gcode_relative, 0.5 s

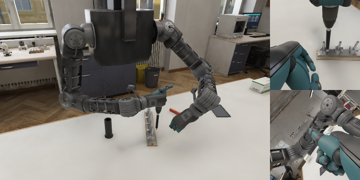R 261 122 279, -64 76 -2, 76 65 4, 0, tips 64 96 80, 22 33 65, 5 30 59, -11 30 62. L 375 153 126, -37 25 -89, 5 97 25, 1, tips 18 -36 106, 18 -59 108, 6 -44 74, -10 -40 66. Base. Camera 903 -335 685, -80 37 -46, 42 91 1

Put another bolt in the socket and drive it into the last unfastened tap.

T1 G91 G1 X-3.1 Y-2.9 Z-16.7
T2 G91 G1 X0.0 Y0.0 Z0.0 A0.0 B0.0 C0.0 S0.7
